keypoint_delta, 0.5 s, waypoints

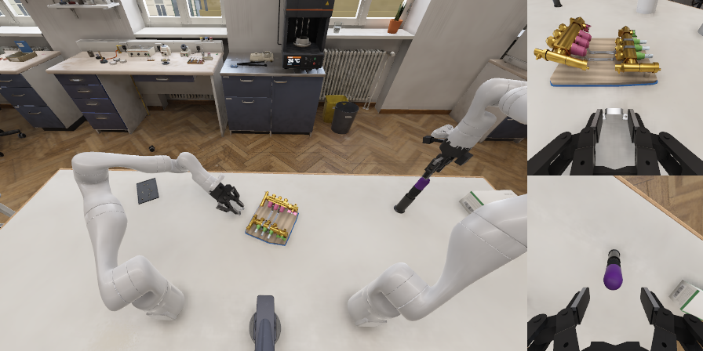R 656 563 542, 0 100 0, 88 0 48, 71. L -124 797 535, 72 60 -35, -44 0 -90, 36. Camera 826, 0 73 68, 100 0 0

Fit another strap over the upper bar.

L519476491485526521473526498
